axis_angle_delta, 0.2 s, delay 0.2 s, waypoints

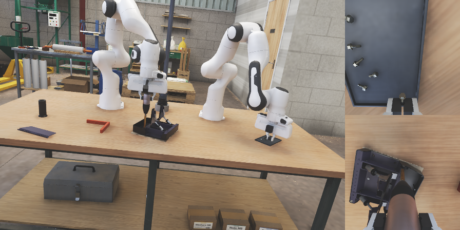R 511 -69 209, 1 0 -100, -1 -100 0, 37. L 446 634 34, 0 0 -100, 72 70 0, 2. Camera 1781 46 527, -95 2 -30, -1 99 10

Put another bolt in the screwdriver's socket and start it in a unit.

right position: -0.1 0.0 -0.2; rotation: 0.92 -0.39 -0.03 0.5; gripper: 2.7
left position: 0.0 0.0 -0.1; rotation: 0.65 -0.08 0.76 0.6; gripper: 0.3
